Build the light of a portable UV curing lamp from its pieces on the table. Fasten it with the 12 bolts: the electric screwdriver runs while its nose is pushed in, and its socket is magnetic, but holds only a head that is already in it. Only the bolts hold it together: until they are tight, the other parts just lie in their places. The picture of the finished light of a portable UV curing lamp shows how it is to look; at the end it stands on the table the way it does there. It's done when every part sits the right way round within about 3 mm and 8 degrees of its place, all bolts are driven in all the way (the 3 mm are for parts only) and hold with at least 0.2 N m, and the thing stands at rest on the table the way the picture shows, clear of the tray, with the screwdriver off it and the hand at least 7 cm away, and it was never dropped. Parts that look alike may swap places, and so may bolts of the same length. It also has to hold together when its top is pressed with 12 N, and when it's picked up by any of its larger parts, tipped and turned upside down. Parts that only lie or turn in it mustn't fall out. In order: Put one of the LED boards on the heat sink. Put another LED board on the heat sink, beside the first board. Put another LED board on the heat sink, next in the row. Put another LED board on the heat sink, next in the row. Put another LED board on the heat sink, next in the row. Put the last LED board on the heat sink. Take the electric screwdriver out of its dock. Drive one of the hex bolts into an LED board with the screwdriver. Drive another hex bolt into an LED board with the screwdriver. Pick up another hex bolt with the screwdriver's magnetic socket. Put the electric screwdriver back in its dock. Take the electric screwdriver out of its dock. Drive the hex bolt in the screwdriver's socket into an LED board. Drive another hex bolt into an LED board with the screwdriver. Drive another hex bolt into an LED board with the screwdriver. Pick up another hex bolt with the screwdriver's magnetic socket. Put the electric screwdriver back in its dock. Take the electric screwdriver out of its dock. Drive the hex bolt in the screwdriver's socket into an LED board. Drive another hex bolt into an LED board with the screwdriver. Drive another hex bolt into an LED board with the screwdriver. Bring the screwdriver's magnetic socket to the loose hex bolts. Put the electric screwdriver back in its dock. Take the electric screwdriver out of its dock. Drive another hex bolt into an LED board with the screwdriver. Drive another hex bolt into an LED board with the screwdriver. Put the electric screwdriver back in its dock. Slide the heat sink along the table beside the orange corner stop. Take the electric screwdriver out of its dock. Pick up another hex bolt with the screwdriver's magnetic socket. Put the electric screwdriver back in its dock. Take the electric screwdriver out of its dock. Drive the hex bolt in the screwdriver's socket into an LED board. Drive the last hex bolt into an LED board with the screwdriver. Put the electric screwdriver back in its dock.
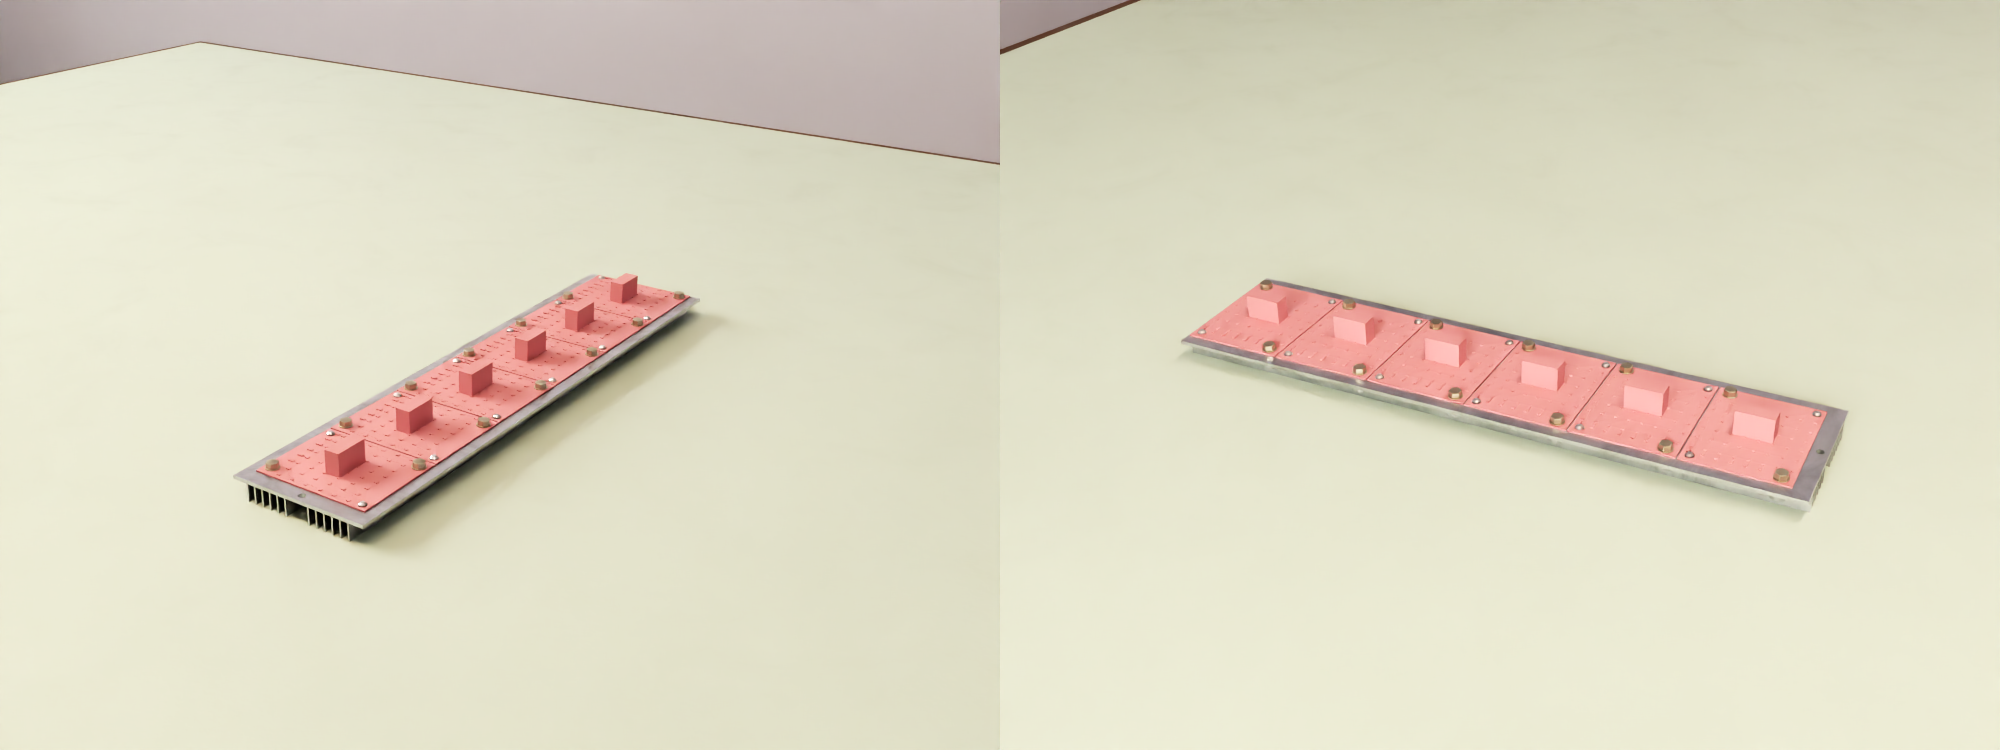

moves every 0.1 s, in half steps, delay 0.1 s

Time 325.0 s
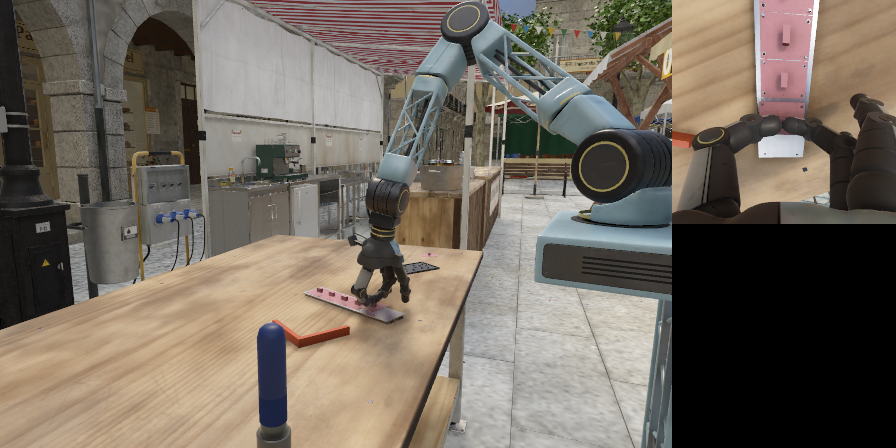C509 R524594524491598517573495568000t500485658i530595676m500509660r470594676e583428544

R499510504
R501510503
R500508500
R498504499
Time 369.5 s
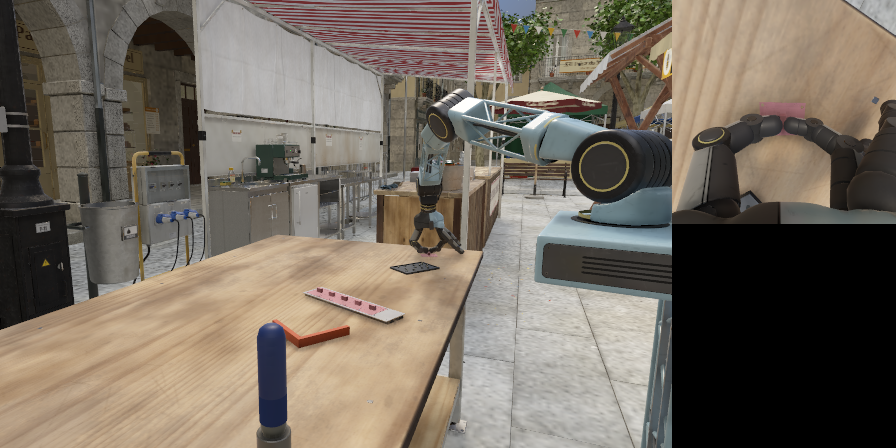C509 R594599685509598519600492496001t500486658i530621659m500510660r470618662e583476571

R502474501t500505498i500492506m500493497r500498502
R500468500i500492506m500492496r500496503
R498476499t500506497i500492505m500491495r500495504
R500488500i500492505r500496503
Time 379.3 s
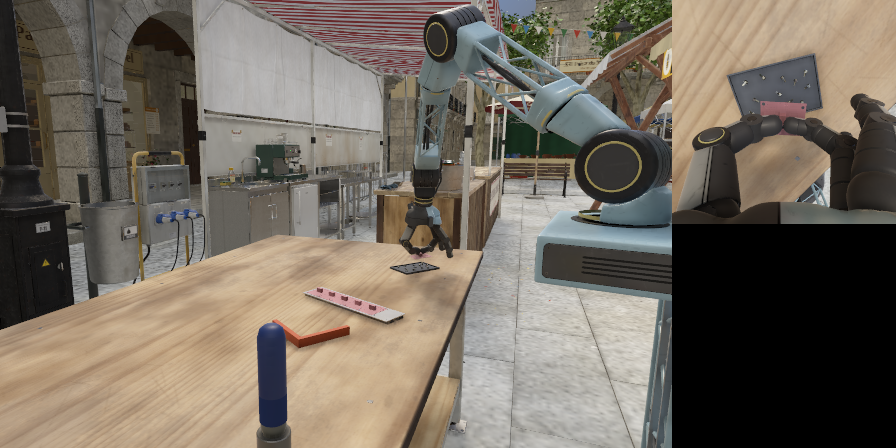C509 R573586624502598521597493524000t500486659i530595676m500509660r470595676e573428537

R466498406499486502500
R465498408498486499500
R461500407498486499500
R456502404497486501500
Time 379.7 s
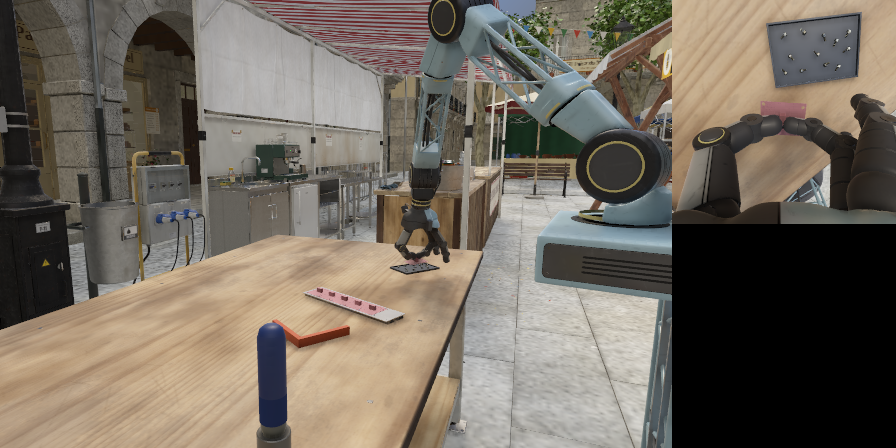C509 R565585603499598521594494534000t500486659i530595676m500509660r470595676e573420527

R457500405499486502500m500490494
R463500404499486502500
R463500399497486501500
R465502400497486501500
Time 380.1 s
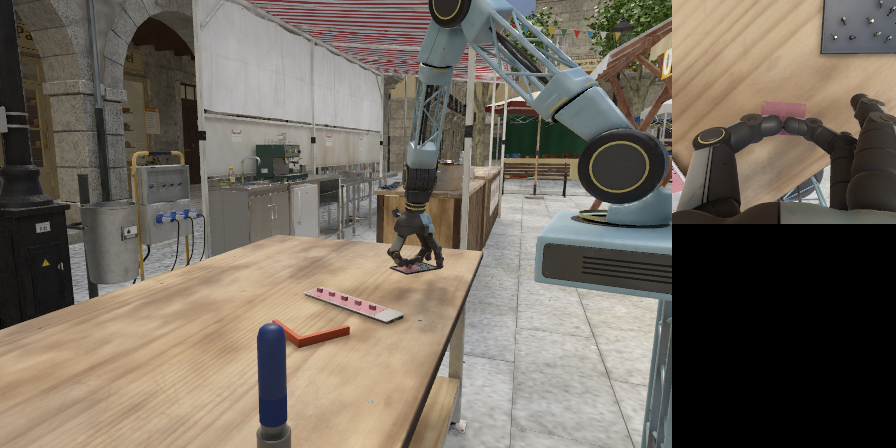C509 R556586582496598521590494544000t500486659i530595676m500509660r470595676e572415518

R464500402499486502500
R464500402500486500500
R462500401498486499500
R460502397497486501500
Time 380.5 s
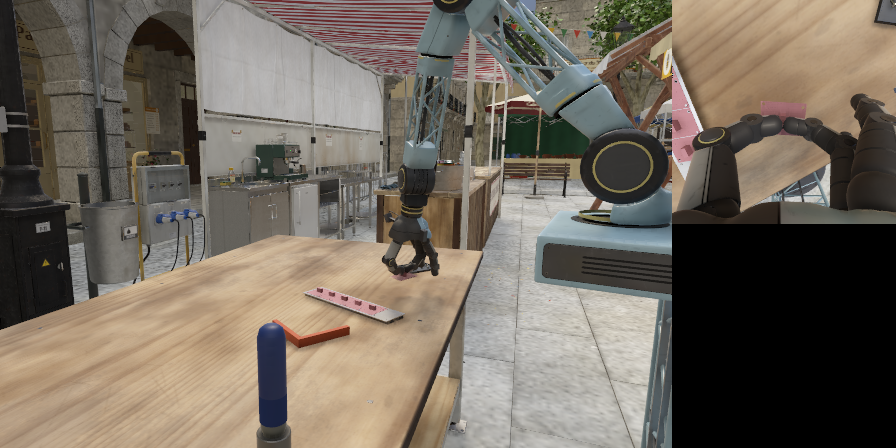C509 R549586561494598520584495553000t500486659i530595676m500509660r470595676e570411508

R464500398499486502500
R466498399499486502500
R465500400499486502500
R469512408497488501500
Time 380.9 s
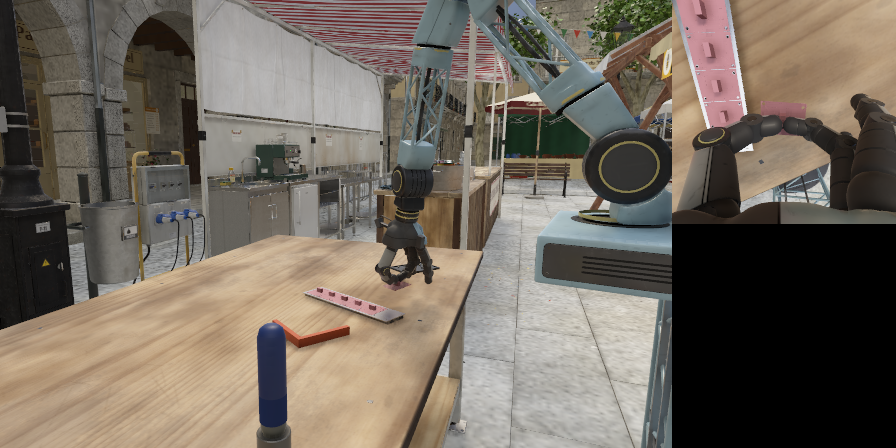C509 R541586539491598519578495562000t500486659i530595676m500509660r470595676e567408497

R473526418497490501500
R477532430
R481530449500496500500
R485520468500496500500
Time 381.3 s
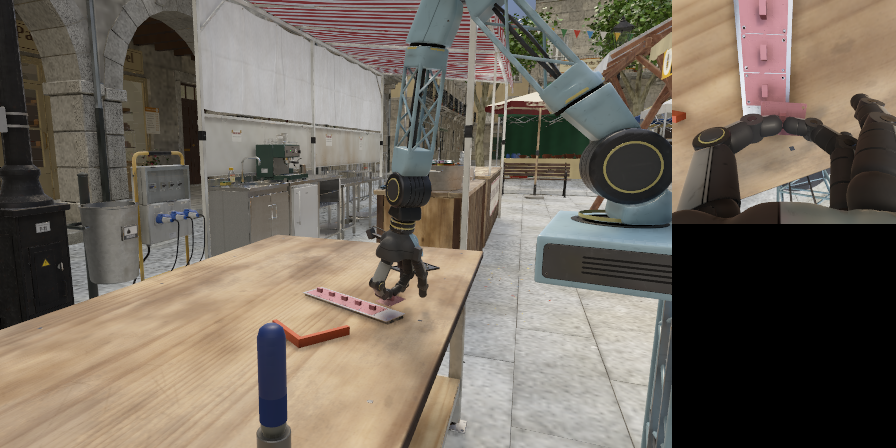C509 R535590521490598517574496567000t500486659i530595676m500509660r470595676e561410490

R492512483
R497504493
hold
hold
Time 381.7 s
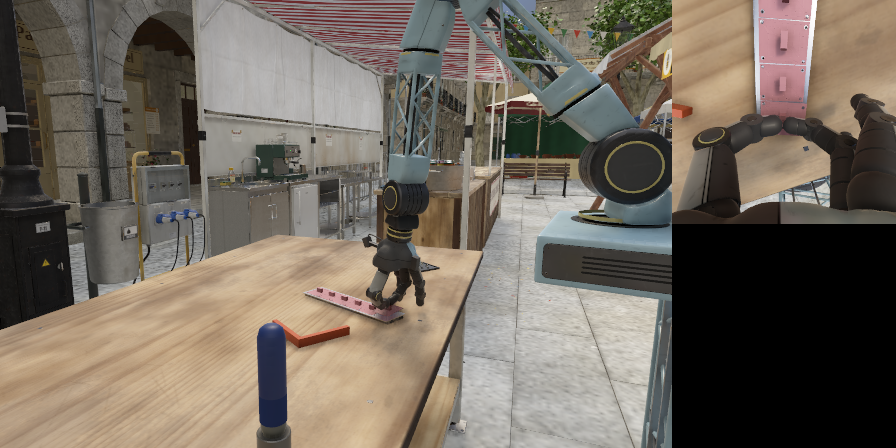C509 R533593516490598517573496568000t500486659i530595676m500509660r470595676e558413489

Rt500507496
hold
hold
hold
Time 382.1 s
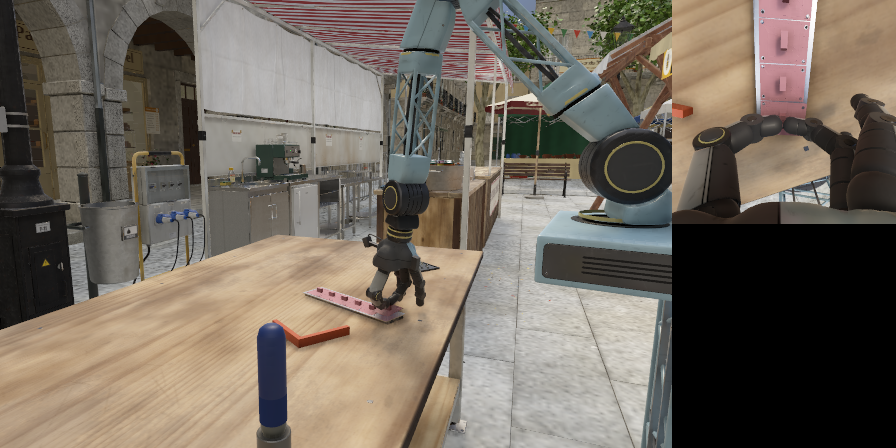C509 R533593516489598517573496568000t500486659i530595676m500509660r470595676e558412490

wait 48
R500502500
R501506498500498500500
R501510498497496501500
R501510498
R500508500
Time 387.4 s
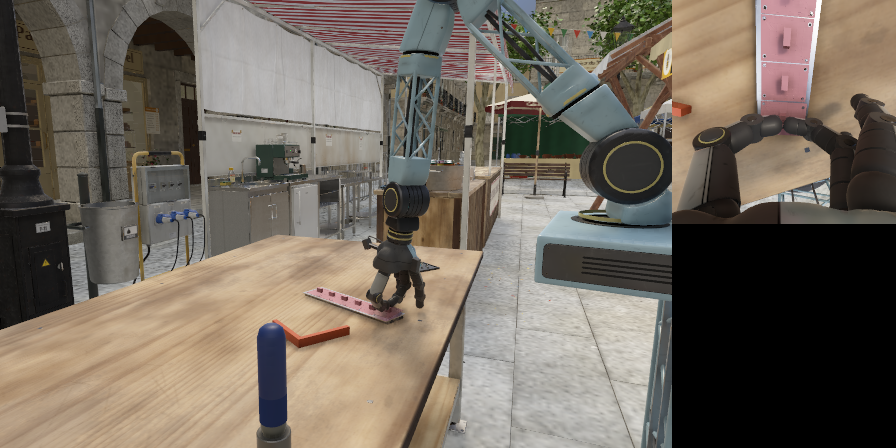C509 R533595516489598516572497570000t500486659i530595676m500509660r470595676e558413492

R499506497
R500504500
hold
hold
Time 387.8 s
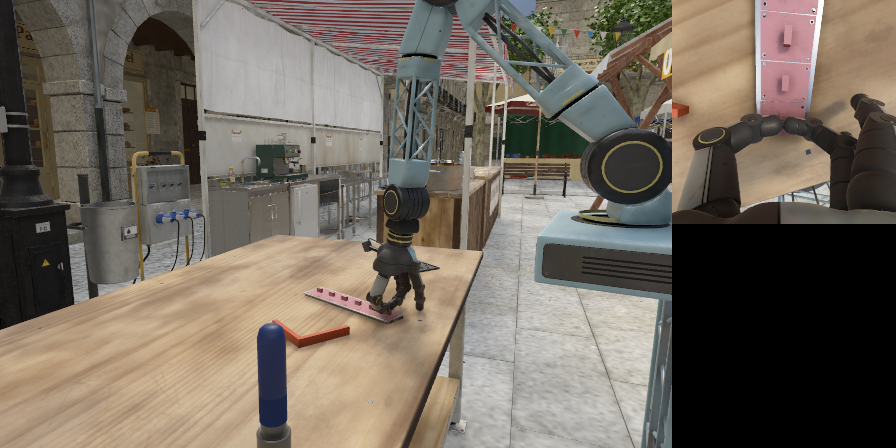C509 R533596516489598516572497570000t500486659i530595676m500509660r470595676e557414494

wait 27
Rt500506496m500492495
Rt500502498m500496498
Rt500499500m500501500
hold
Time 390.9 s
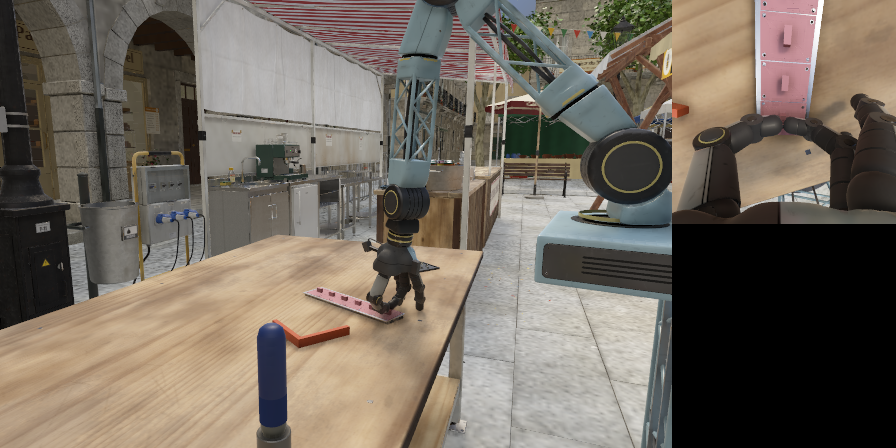C509 R533596516489598516572497570000t500486659i530595676m500509660r470595676e557414494

Rt500499500
Rt500498500i500504498m500503500r500504498
Rt500495500i500515492m500506500r500516492
Rt500492500i500517491m500509500r500517491
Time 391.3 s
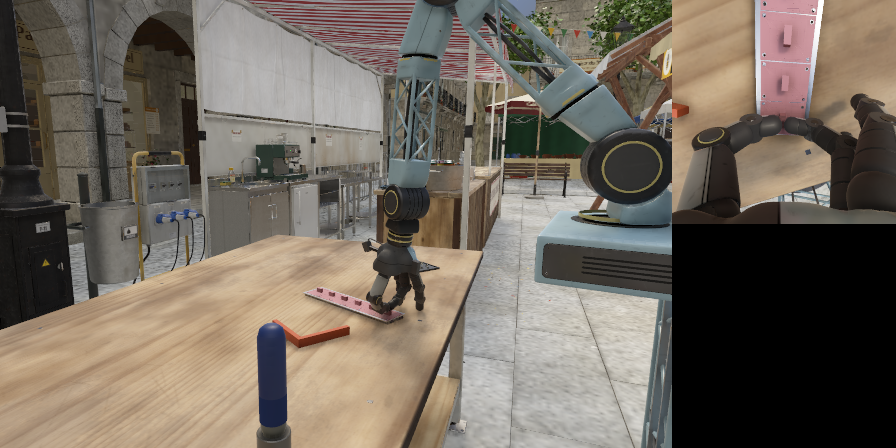C509 R533596516489598516572497570002t500485659i530596676m500510660r470595676e557414494

Rt500494500i500516490r500516490
Rt500497499i500515489r500514490
Ri500512490r500513490
Ri500509493
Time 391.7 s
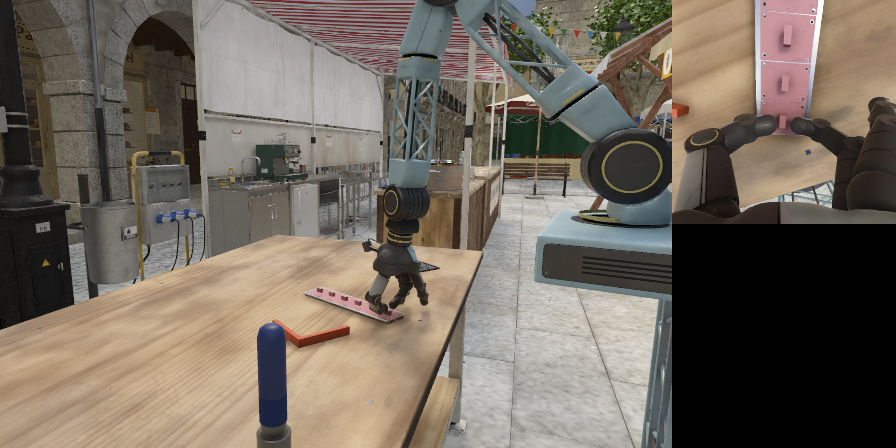C509 R533596516489598516572497570017t500478658i530615665m500519660r470615665e557414494

Ri500505496r500505496
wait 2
Rr500501499
hold
Rr500502498
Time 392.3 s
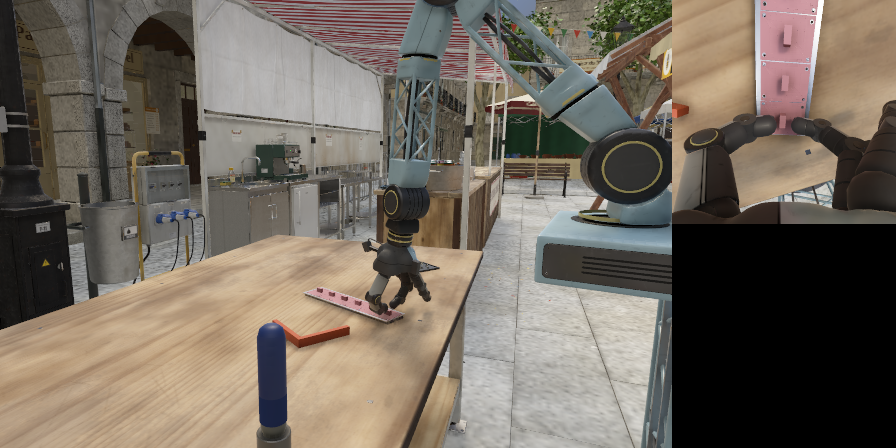C509 R533596516489598516572497570018t500478657i530624657m500519660r470623659e557414494

hold
hold
hold
Rr500503497
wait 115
R500496500
R499490502
R500474500
R501460498
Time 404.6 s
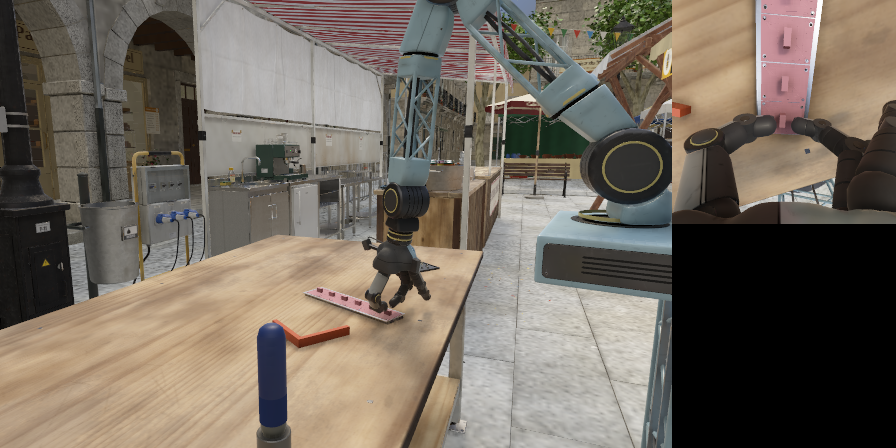C509 R532594516489598516572497570018t500478657i530624657m500519660r470622659e558414494

R501452498
R503456499
R502470501
R500486500
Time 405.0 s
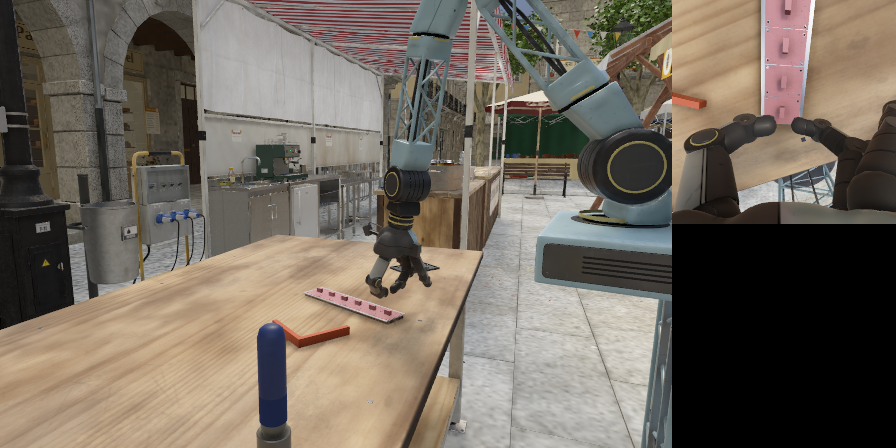C509 R533585516489598515572497570018t500478657i530624657m500519660r470622659e564407484

R500496500
hold
hold
hold
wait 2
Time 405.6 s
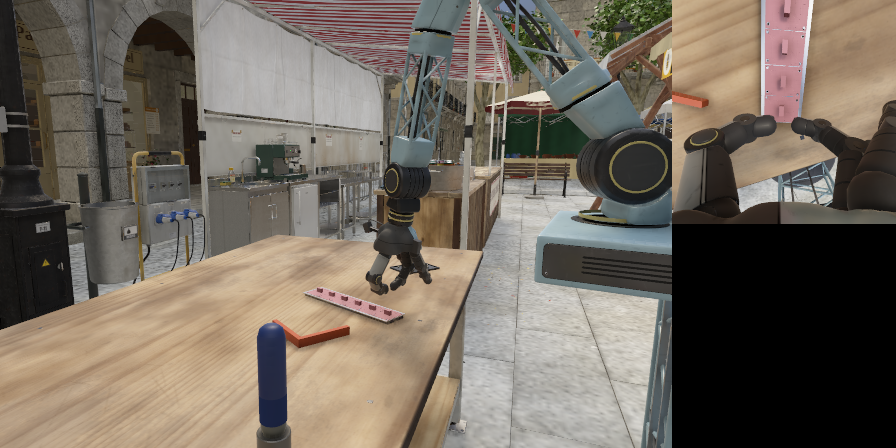C509 R533584516489598516572497570018t500478657i530624657m500519660r470622659e564406481

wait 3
Rt500496504i500498502m500504503r500501499
Rt500481515i500490508m500520514r500494505
Rt500455522i500478515m500546520r500485511
Rt500439516i500471518m500561514r500475516
Rt500449506i500475514m500546505
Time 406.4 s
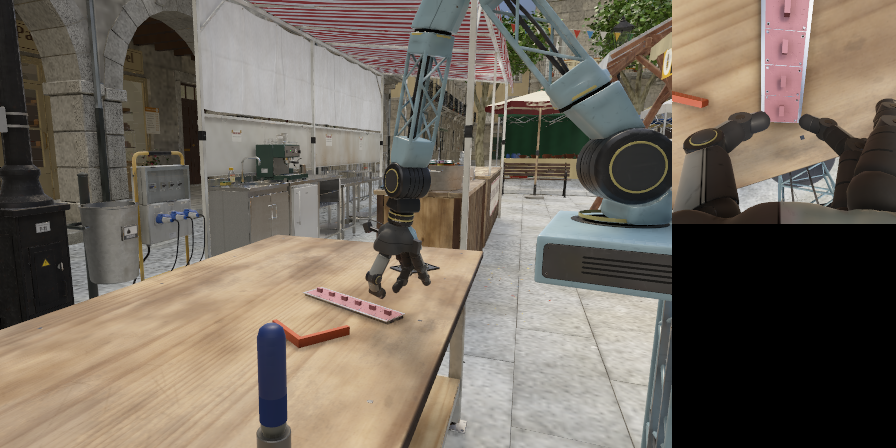C509 R533584516489598516572497570053t500462672i530615665m500539675r470615665e564406481

hold
Rt500484496i500493503m500512498r500500499
Rt500492497m500507498r500504497
hold
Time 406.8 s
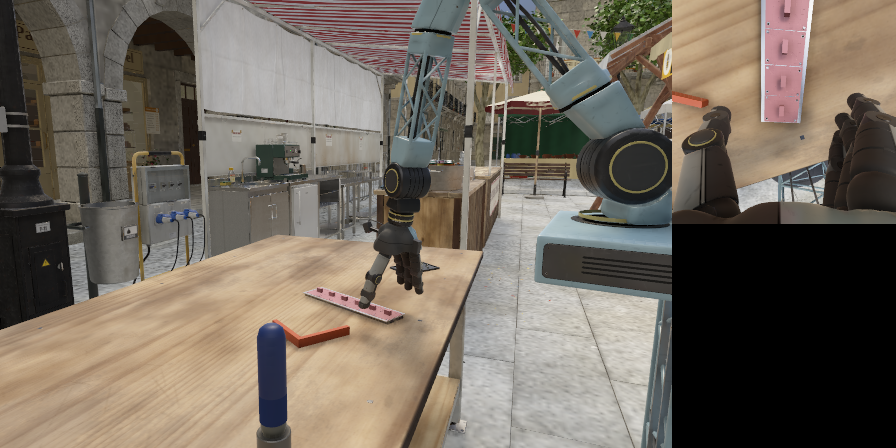C509 R533584516489598516572497570151t500412678i530591678m500586680r470590680e564406481

Rr500505497
hold
Rm500501500
Rr500505497
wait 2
Rr500505497
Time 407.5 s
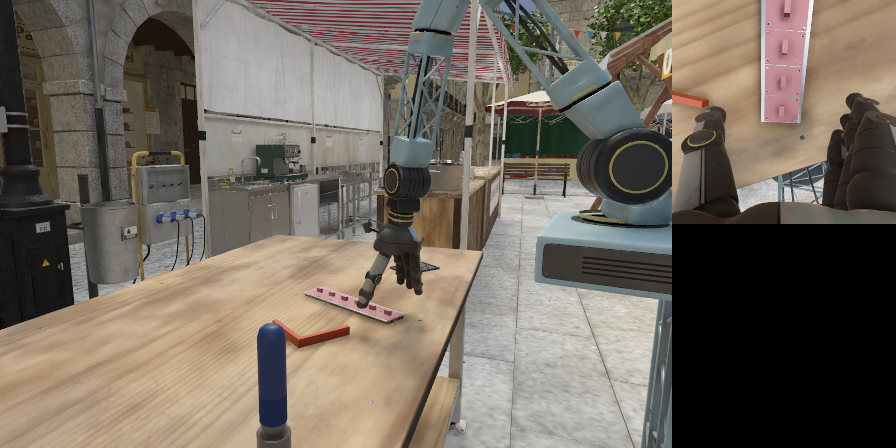C509 R533584516489598516572497570152t500407676i530590678m500591678r470586682e564406481

Rr500505497
Rr500505497
Rr500507496
Rr500507496
Rr500507496
Rr500507496
Rr500507496
Rr500507496
Rr500507496
Rr500507496
Rr500507496
Rr500507496
Rr500507496
Rr500507496
Rr500507496
Rr500507496
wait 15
R498498499
Rt500501500m500499500r500504496
R491490496500496500500t500504500i500496500m500495500r500500496
R479480491502494501500t500507500i500493500m500492500r500495497
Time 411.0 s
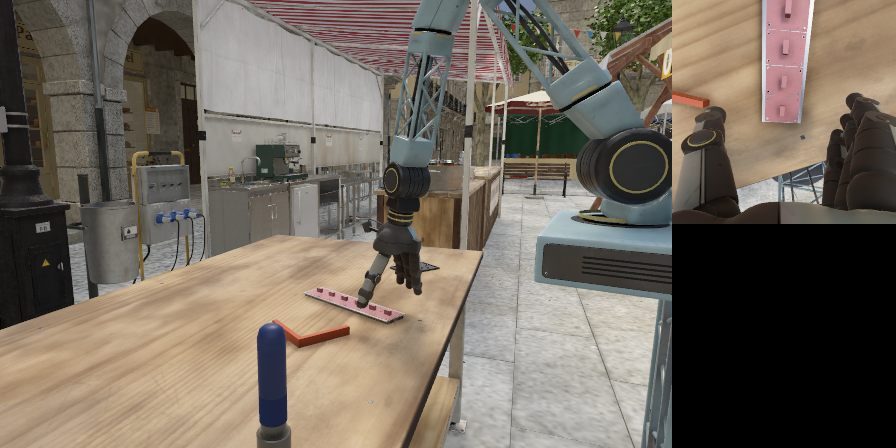C509 R533584515489598516572497570152t500407676i530590678m500591678r470588681e564405481

R458472484501486503500t500510500i500490500m500490500r500493498
R437468475502478504500t500511500i500490500m500490500r500492499
R431472467504468505500t500509499i500490499m500490499r500490499
R434478454504460505500t500507499i500490499m500490499r500490499
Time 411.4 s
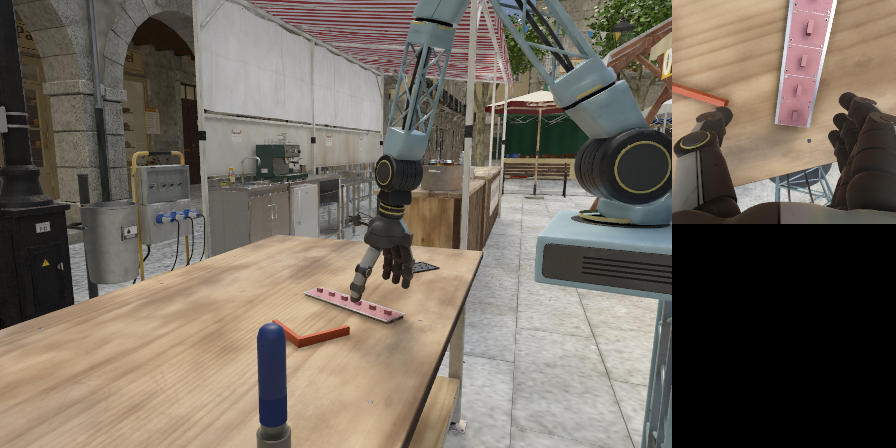C509 R524578512486598515564498577138t500418676i530579679m500579679r470580679e566403473

R445484449503452507500t500506500i500490500m500490500r500490500
R455490444502448508500t500506500i500490500m500489500r500490500
R462494441503446509500t500507500i500489500m500489500r500489500
R465496441501446510500t500508500i500488500m500488500r500488500
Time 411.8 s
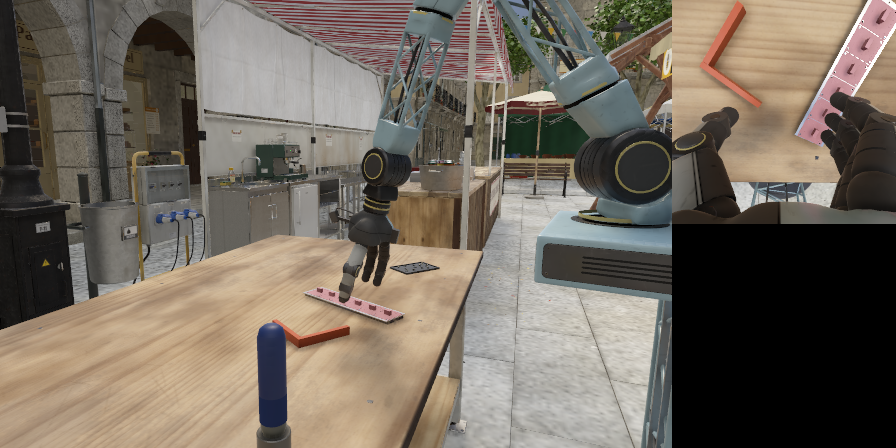C509 R512575501477597511535497594118t500426676i530567678m500567678r470567678e568402473

R465496441498444511500t500509500i500488500m500489500r500488500
R464494445498444511500t500509500i500488500m500488500r500488500
R464494443498446511500t500509500i500489500m500488500r500488500
R461498439496446509500t500510500i500489500m500488500r500488500
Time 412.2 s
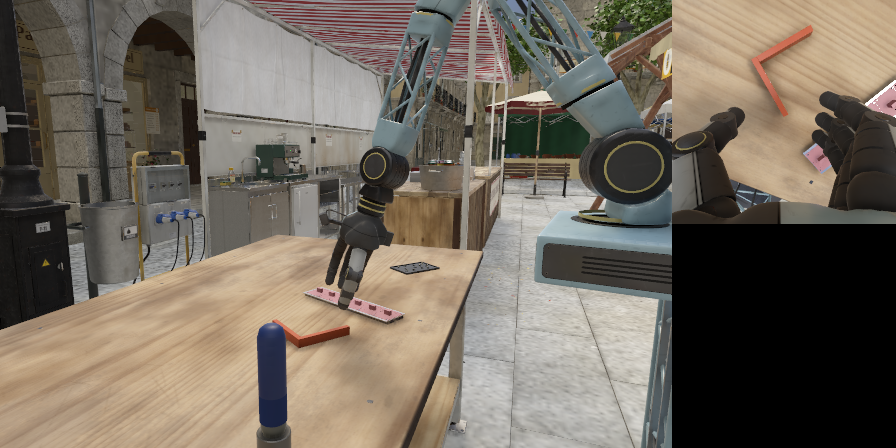C509 R504574488468595501494497600095t500435676i530553678m500553678r470553678e571402485

R460500445493444510500t500510499i500495500m500495500r500495500
R459500449492444509500t500511500i500495500m500495500r500495500
R459496446492444509500t500510500i500496500r500497500
R462496441492444509500t500511500
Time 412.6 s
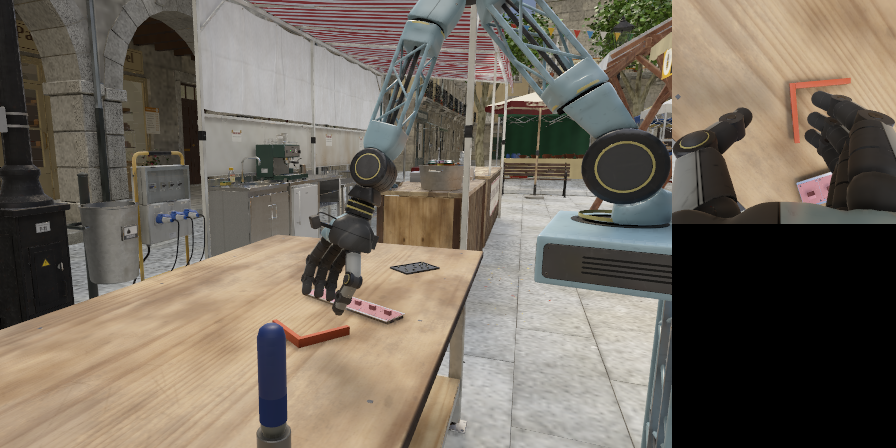C509 R495574476466593485455497589075t500445676i530544678m500543678r470543678e570407499

R462496441490446508500t500501500i500499500r500499500
R457496445491446506500t500503500i500497500m500497500r500497500e483560584
R455496444489444505500t500506499i500495499m500495499r500495499
R458496444489444505500t500510498i500494499m500494499r500494499
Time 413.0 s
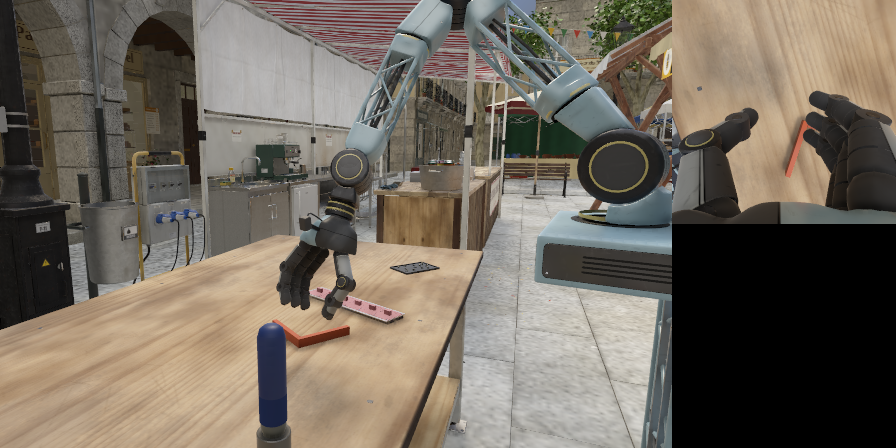C509 R487573462471590468423498563065t500452676i530541678m500541678r470541678e566416514

R462496441487448506500
R464498435481450507500t500501501i500503501m500504501r500503501
R470496430474454507500t500498501m500505501e463600567
R478494424465460506500e463598552
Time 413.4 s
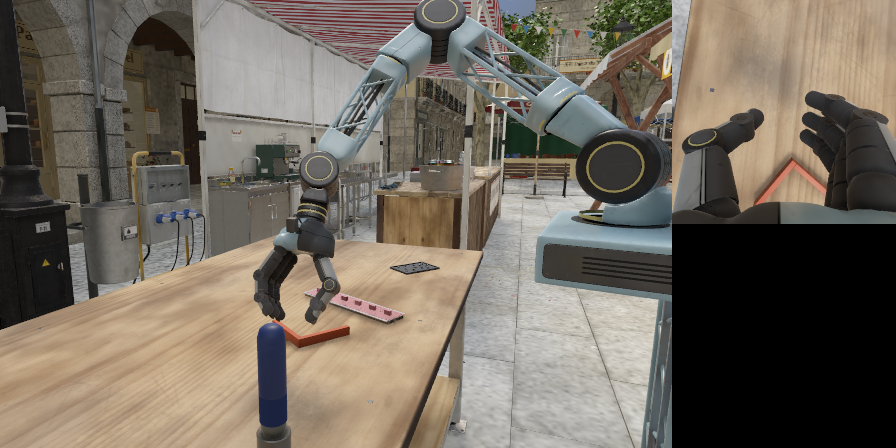C509 R479572448484586451404499528053t500460675i530536677m500536677r470536677e559433528

R489490411459466504500i500502500r500502500e460600543
R492490406453468503500e455606532
R492488404451468499500e445608511
R490490402450468496500e434606488
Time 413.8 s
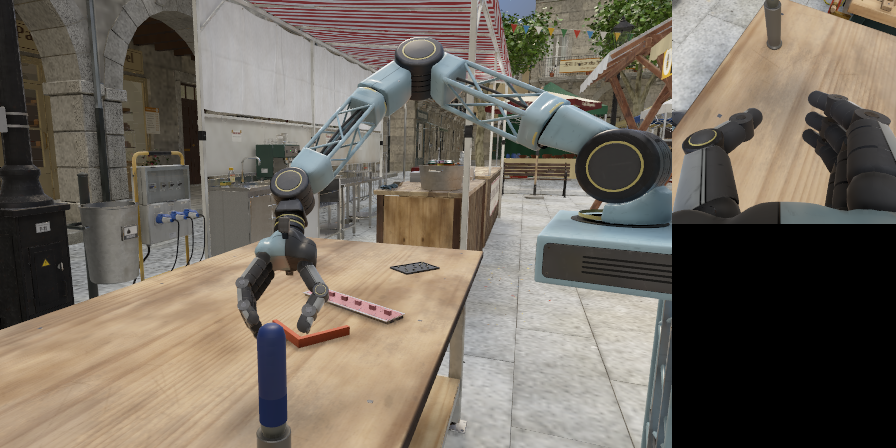C509 R476570430499569427400499501059t500458676i530540678m500540678r470540678e550453536

R489490400451470494500e425598461
R490490398453470491500e420592436
R490490398454470486500e417588415
R489490400455470485500e423598409
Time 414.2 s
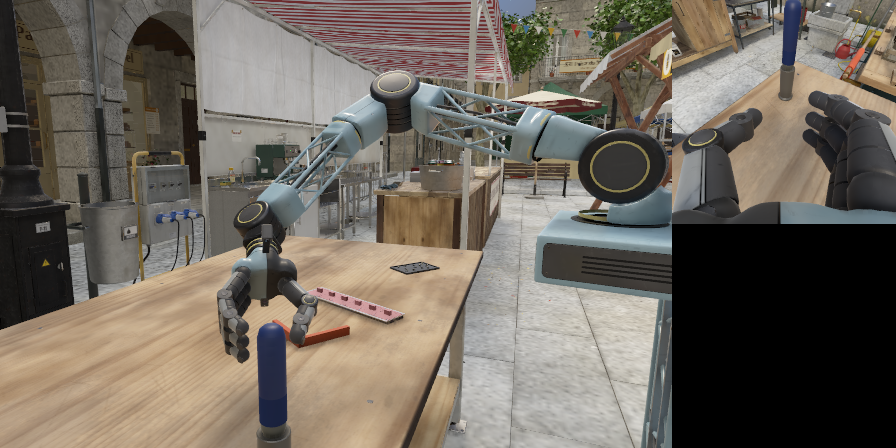C509 R474567408521540411403500477059t500458676i530540678m500540678r470540678e535473527

R489490404459474485500
R492494411465476484500
R495496427473482487500
R499498444482488491500
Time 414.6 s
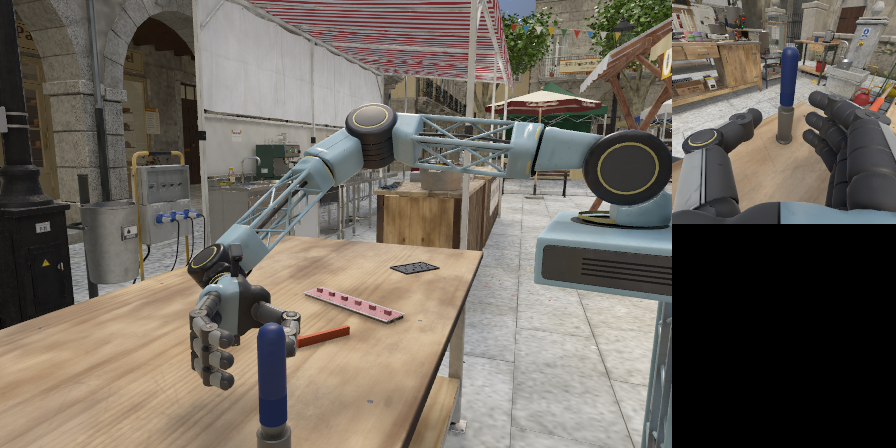C509 R472564388543511410410500457059t500458676i530540678m500540678r470540678e520494509

R499494468489494495500
R501494484495498497500
hold
hold
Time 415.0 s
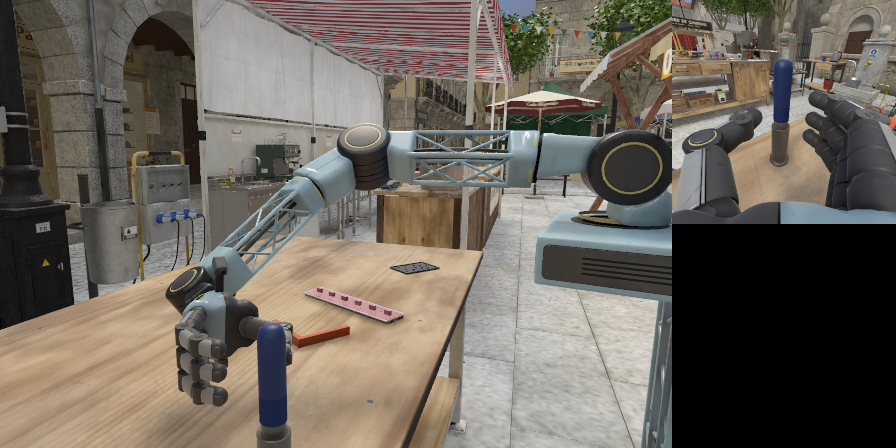C509 R472563380549501413413500451059t500458676i530540678m500540678r470540678e517503501

R500500500
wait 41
R501500498
R503498495
R513498484
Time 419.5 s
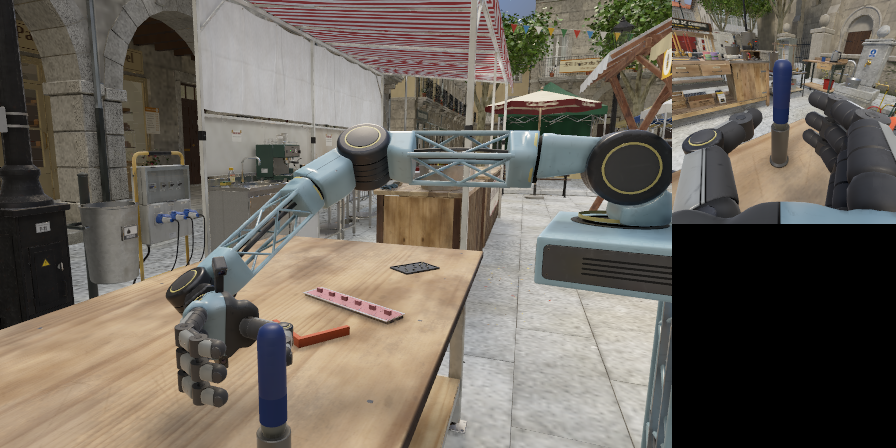C509 R472563380548500412412501452059t500458676i530540678m500540678r470540678e517503501

R523500469
R526500460
R526498460
R522496467
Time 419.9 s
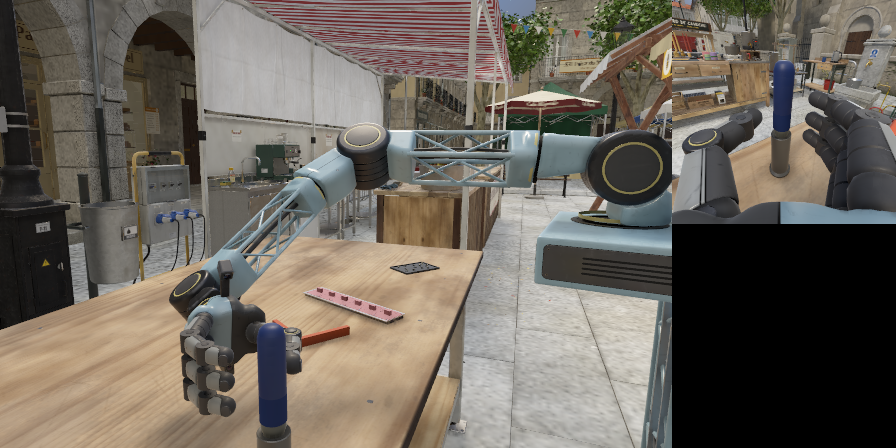C509 R476563374548500413413501452059t500458676i530540678m500540678r470540678e517503500

R518496473
R512498482
R508498488
hold
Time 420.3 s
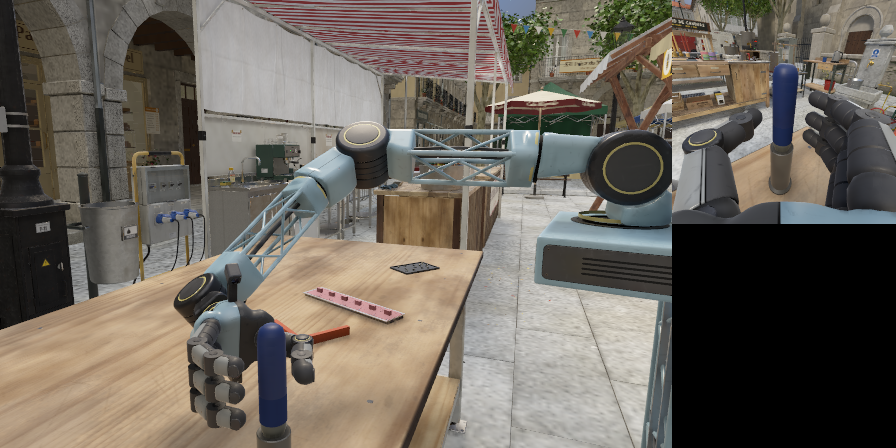C509 R480563368548500413413501452059t500458676i530540678m500540678r470540678e516502498

hold
R502500501
hold
R500500500
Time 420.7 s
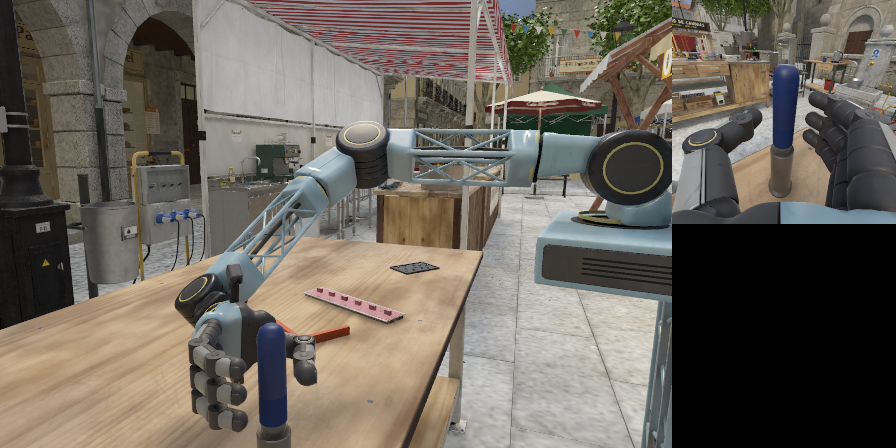C509 R481563367548500412412501452059t500458676i530540678m500540678r470540678e516502498

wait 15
Rt500501500i500498500m500498500r500498500
Rt500505500i500495500m500495500r500495500
Rt500508500i500491500m500491500r500491500
Rt500511500i500489500m500489500r500489500
Rt500512500i500488500m500488500r500488500
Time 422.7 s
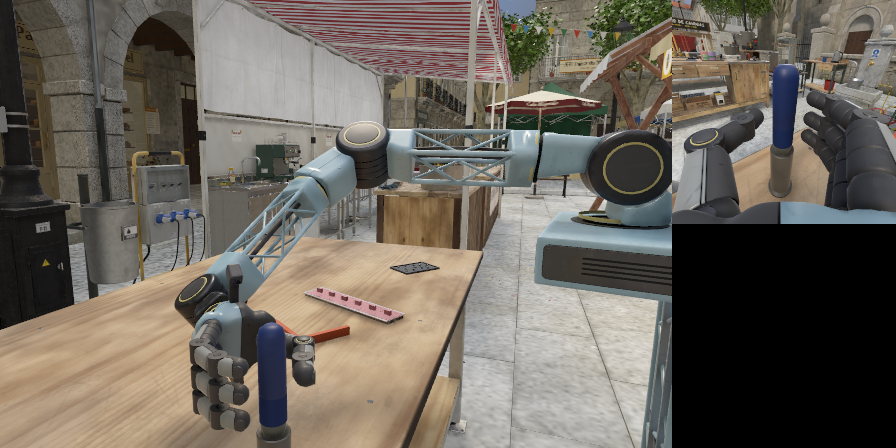C509 R480563367548500412412501452052t500461676i530536678m500536678r470536678e516502498

Rt500512500i500488500m500488500r500488500
Rt500512500i500489500m500489500r500489500
Rt500503499i500498499m500498499r500498499
R502500501t500511496i500495498m500495498r500495498
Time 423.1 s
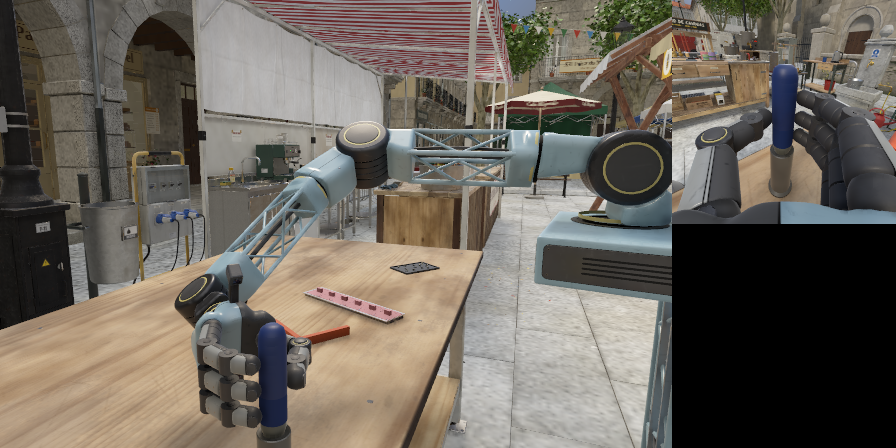C509 R480563367548500412412501452028t500473676i530523679m500524679r470524679e516502498

Rt500521491i500491496m500490496r500490496
Rt500525489i500488495m500487495r500486495
R500500500t500523490
Rt500525490i500486496m500485496r500484495
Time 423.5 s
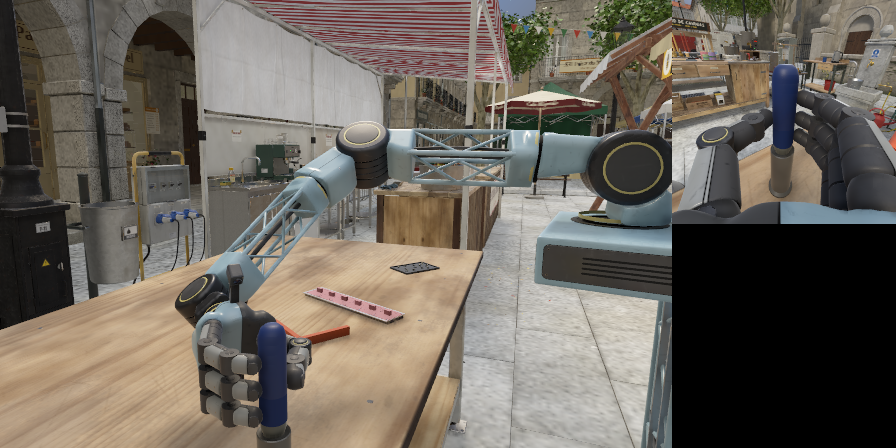C509 R481563367548500412412501452026t500475675i530523677m500523678r470524678e516502498

Ri500486496m500486496r500485495
hold
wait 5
R500496500
R500488500
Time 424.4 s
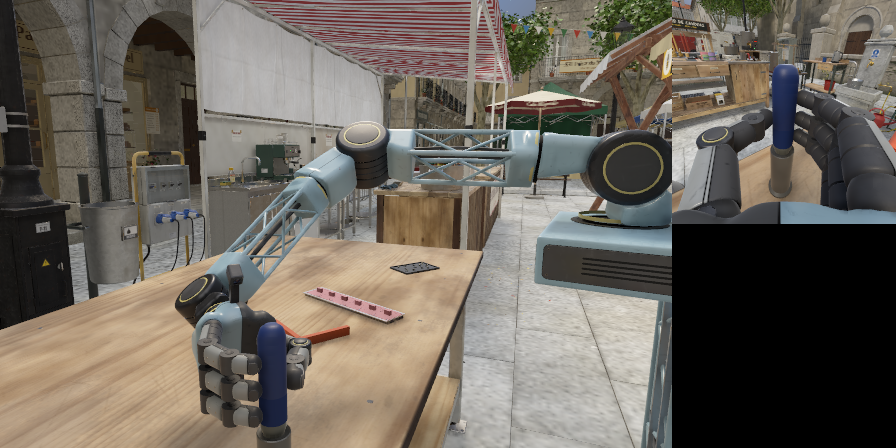C509 R481563367548500412412501452025t500475675i530523678m500523678r470524678e516502498

R500470500m500486495
R500448500
R502430501
R501422503
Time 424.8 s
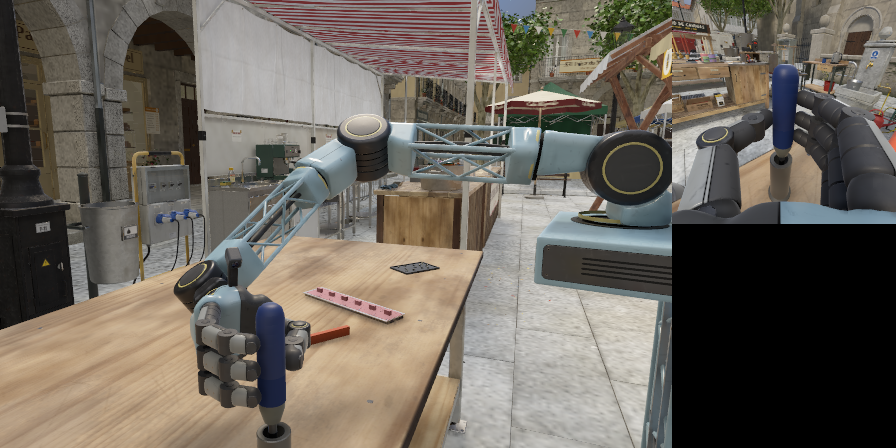C509 R480555367548500412412501452025t500475675i530523678m500523678r470524678e517498499

R499418504
R499422504
R501434503
R502448501
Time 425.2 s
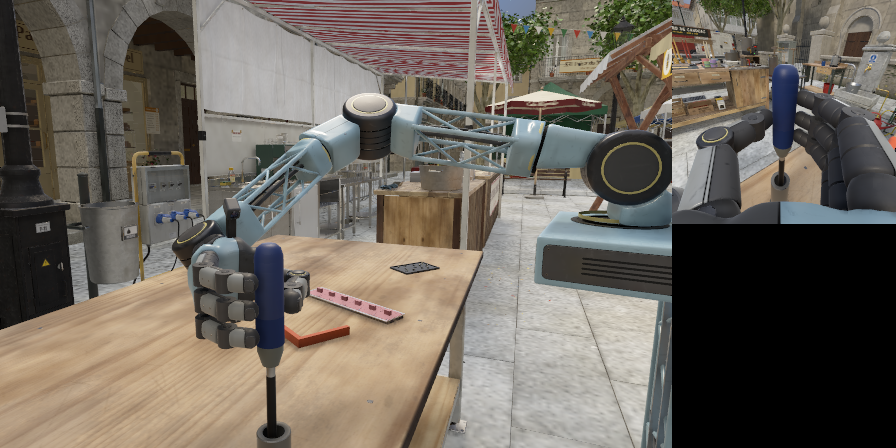C509 R480539368548501412412501452025t500475675i530523678m500523678r470524678e519486502

R500466500
R500482500
hold
hold
